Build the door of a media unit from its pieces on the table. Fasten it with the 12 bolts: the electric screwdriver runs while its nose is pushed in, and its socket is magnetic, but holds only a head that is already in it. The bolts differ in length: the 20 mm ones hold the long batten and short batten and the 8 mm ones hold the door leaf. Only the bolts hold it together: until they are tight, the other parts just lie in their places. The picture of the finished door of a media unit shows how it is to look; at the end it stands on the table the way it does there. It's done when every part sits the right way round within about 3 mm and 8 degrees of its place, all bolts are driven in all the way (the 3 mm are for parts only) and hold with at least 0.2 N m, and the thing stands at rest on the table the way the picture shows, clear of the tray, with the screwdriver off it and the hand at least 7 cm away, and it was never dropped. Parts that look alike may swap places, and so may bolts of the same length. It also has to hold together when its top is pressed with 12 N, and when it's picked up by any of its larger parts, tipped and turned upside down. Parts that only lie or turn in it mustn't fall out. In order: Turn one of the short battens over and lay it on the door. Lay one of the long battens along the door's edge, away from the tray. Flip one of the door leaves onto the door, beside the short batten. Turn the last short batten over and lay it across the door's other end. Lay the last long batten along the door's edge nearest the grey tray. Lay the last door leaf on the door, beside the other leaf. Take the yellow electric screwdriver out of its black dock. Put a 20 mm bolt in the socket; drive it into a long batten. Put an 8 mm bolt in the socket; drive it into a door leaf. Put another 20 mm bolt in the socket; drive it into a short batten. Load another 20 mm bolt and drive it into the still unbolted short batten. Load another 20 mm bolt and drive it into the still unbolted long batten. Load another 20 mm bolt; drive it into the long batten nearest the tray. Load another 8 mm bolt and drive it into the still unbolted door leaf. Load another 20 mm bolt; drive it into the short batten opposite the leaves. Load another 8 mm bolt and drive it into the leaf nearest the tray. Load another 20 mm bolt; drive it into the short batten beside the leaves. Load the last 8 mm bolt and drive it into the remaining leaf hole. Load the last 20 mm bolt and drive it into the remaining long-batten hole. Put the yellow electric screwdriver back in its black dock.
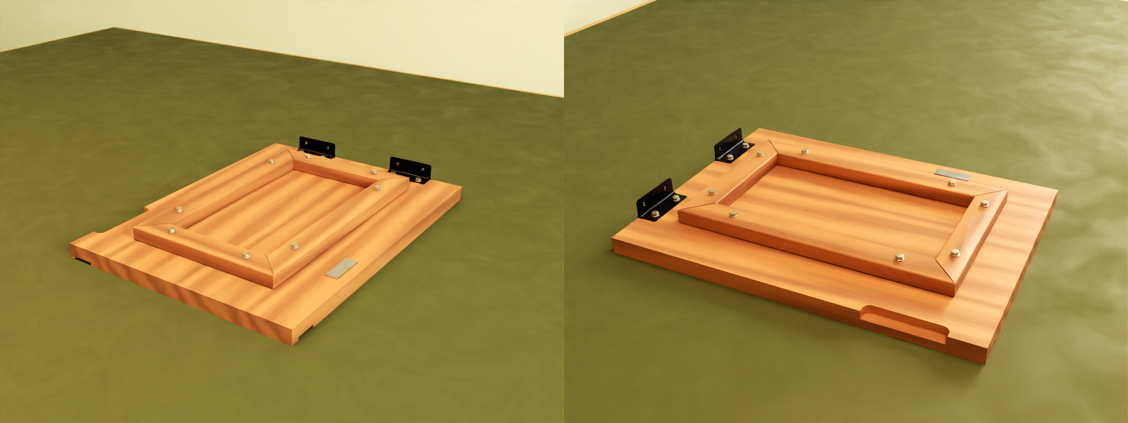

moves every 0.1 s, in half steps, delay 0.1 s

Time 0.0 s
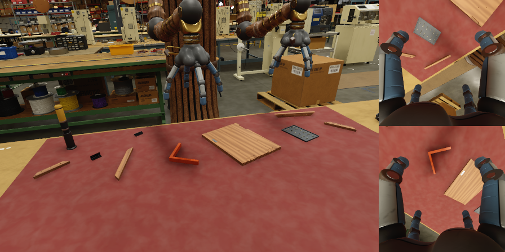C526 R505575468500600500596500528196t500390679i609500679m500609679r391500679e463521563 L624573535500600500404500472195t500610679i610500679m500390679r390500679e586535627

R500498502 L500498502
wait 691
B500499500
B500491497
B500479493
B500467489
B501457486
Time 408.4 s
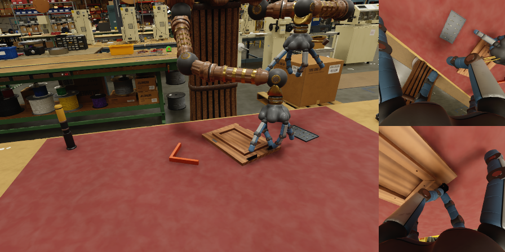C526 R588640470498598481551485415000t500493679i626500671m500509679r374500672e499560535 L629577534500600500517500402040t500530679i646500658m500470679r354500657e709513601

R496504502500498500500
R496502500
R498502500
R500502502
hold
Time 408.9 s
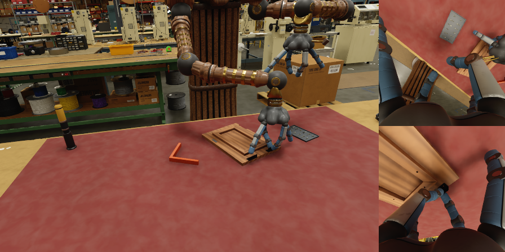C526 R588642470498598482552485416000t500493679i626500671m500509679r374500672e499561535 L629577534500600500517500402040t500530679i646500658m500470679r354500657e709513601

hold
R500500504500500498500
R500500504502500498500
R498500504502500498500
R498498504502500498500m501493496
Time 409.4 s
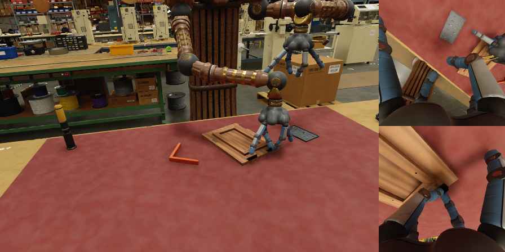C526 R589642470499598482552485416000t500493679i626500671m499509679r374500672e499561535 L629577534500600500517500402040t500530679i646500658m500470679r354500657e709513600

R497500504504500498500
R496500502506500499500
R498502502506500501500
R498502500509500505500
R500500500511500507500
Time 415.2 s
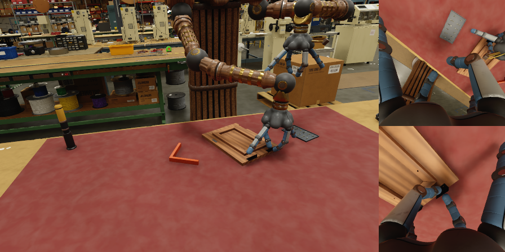C526 R589642470493600497553501415011t500485679i645500658m500515679r355500658e510556534 L629577534500600500517500402040t500530679i646500658m500470679r354500657e709513600

R498478502
R498470502
R496460502e499480490
R496456502
R498454502
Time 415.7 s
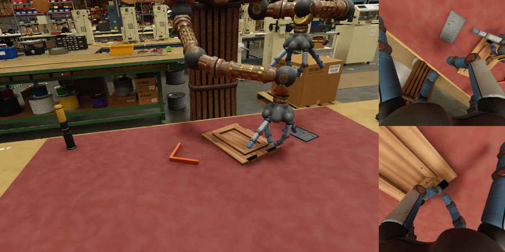C526 R589635470493600496553500415011t500485679i645500658m500515679r355500658e508554533 L629577534500600500517500402040t500530679i646500658m500470679r354500657e709513600

R498458502
R498466502
R496474502
R498486502
R498494502
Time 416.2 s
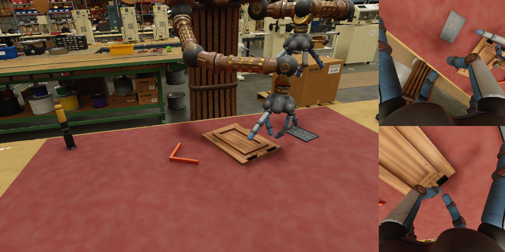C526 R589626470493600496553500415011t500485679i645500658m500515679r355500658e506551531 L629577534500600500517500402040t500530679i646500658m500470679r354500657e709513601

hold
hold
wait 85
R496492502
R496488502
R498484500
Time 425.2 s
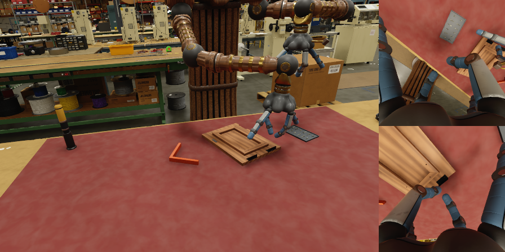C526 R589625470493600497553501415011t500485679i645500658m500515679r355500658e506550531 L629577534500600500517500402040t500530679i646500658m500470679r354500657e709513600

R498484500
R498486502
R498488502
hold
hold
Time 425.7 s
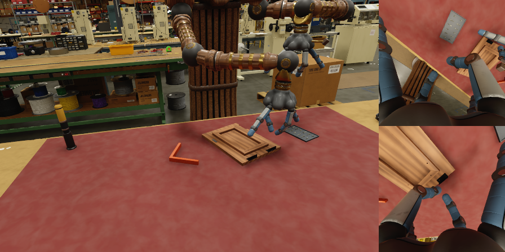C526 R589621470493600497553501415011t500485679i645500658m500515679r355500658e506549530 L629577534500600500517500402040t500530679i646500658m500470679r354500657e709513601

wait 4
Rt500498501m500502501r500500501
Rt500479507i493500506m500521507r507500507
Rt500449510i480500514m500555509r520500515
Rt500428503i470500518m500571504r530500518
Rt500433494i471500515m500567496r529500515
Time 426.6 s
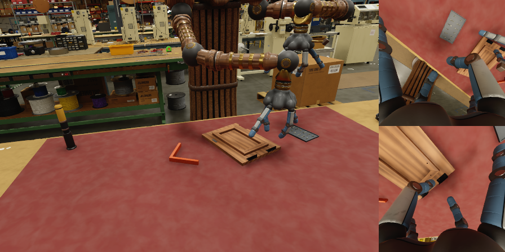C526 R589622470493600497553501415079t500450689i633500667m500548688r366500667e506549530 L629577534500600500517500402040t500530679i646500658m500470679r354500657e709513600

Rt500454490m500549490
Rt500475492
hold
Rt500496499
hold
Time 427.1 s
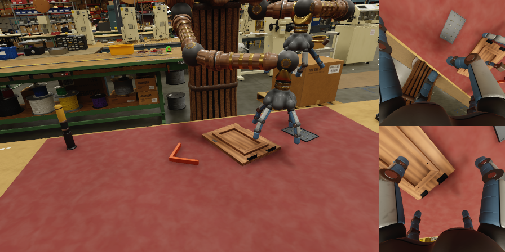C526 R589622470493600497553501415196t500389678i610500679m500609679r390500679e506549530 L629577534500600500517500402040t500530679i646500658m500470679r354500657e709513600

Rt500502500
Rt500502500
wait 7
R497496504t500504500i496500500m500497500r504500500
R491488507t500510500i491500500m500491500r509500500
R481476512t500512500i488500500m500488500r512500500e481492494
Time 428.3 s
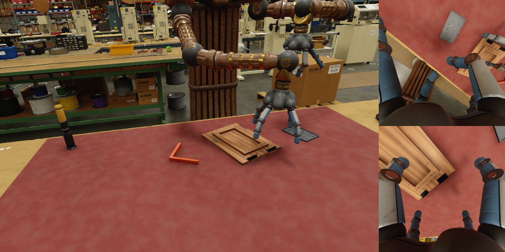C526 R588621470493600496553501415191t500395679i605500679m500605679r395500679e505549530 L629577534500600500517500402040t500530679i646500658m500470679r354500657e709513601

R468460518500498500500t500510500i488500500m500489500r512500500
R456444523t500507500i488500500m500489500r512500500
R447430529502498500500t500505500i488500500m500489500r511500500
R439420532502496500500t500505500i488500500m500489500r512500500e437484494
R438416534t500506500i488500500m500489500r512500500e432460488
